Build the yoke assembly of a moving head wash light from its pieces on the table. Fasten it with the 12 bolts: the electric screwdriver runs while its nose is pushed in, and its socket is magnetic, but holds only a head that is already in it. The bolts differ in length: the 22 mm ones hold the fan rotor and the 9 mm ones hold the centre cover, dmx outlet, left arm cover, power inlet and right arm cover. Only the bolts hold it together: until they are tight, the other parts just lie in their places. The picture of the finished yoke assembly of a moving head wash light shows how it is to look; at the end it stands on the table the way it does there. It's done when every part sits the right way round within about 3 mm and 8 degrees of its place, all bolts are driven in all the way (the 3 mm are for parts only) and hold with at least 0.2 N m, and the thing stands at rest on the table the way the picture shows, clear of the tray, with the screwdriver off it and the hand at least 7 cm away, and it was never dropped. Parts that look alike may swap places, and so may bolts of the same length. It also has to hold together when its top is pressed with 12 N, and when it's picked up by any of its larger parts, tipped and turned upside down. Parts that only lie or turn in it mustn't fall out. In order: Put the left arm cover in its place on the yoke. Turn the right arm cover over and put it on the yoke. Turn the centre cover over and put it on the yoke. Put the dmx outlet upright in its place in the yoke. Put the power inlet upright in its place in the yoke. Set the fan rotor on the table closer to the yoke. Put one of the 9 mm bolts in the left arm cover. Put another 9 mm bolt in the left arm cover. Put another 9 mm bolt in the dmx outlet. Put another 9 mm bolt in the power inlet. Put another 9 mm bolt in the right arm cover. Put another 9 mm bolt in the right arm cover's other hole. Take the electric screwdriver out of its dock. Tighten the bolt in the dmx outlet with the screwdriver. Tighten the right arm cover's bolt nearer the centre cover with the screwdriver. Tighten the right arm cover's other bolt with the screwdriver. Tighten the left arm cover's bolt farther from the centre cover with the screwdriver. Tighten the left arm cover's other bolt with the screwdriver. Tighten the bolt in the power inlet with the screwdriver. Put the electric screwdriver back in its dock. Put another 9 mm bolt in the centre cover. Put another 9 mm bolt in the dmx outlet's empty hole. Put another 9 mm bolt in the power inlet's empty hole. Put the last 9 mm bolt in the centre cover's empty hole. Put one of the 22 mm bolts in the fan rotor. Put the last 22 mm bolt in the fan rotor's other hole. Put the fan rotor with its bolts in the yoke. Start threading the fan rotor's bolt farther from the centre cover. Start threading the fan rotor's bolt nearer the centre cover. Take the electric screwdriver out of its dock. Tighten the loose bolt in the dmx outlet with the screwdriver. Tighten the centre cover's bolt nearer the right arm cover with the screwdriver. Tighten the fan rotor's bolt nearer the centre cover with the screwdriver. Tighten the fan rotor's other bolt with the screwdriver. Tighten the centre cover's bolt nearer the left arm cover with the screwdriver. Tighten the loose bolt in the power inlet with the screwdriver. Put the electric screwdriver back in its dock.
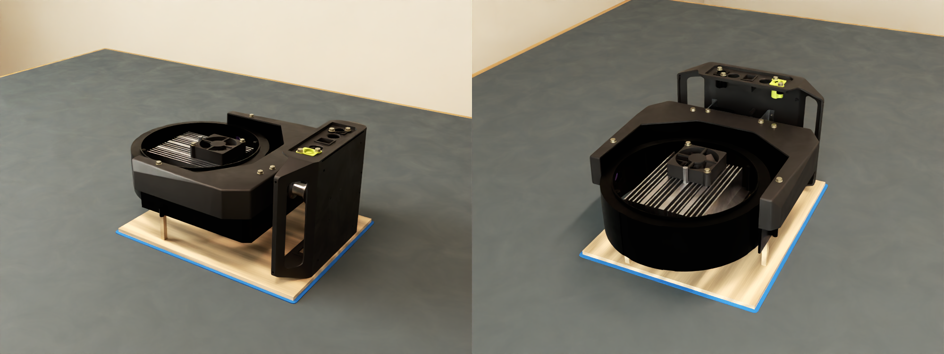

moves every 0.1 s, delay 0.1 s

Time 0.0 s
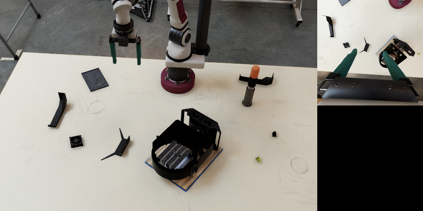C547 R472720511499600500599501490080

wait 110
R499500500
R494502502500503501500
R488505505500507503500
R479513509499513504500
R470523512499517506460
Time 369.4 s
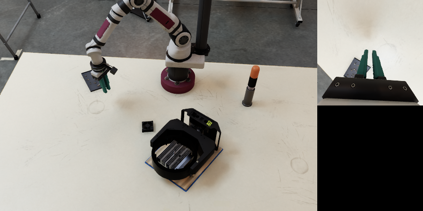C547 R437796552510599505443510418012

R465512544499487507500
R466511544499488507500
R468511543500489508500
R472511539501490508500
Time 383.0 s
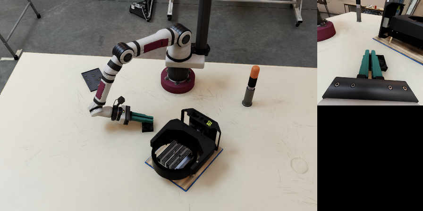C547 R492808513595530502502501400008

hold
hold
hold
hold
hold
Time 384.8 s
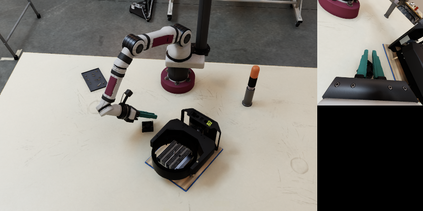C547 R496802516576556532557464426012

R499499501480471507500
R499500500480471507500
R498500499480470507500
R498500499480470506500
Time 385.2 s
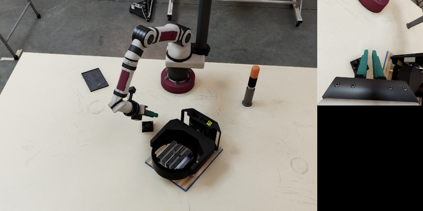C547 R496802516557572539582455464012

R498500498480470506500
R499500498481470506500
R499500497481470507500
R499500496480470507500
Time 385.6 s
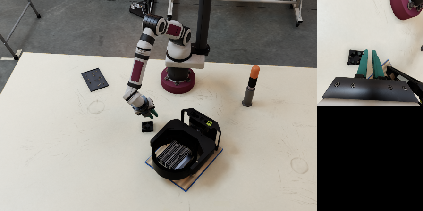C547 R496802517530589534589462523012

R499500496480470506500
R499500496481471507500
R499500495483472507500
R499500495486475506500
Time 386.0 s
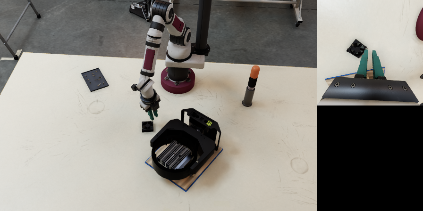C547 R496802516512598517575480563012

R499501496490482505500
R500502498494490503500
R500501499497496501500
hold
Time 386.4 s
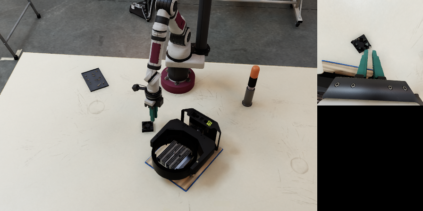C547 R495803515501600501551499586012

R500500500500500500500
hold
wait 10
R499502501
R496507503
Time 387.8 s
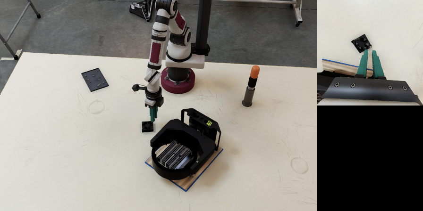C547 R495803515500600499550501587012

R495510504
R495510502
R497508501
R499505500
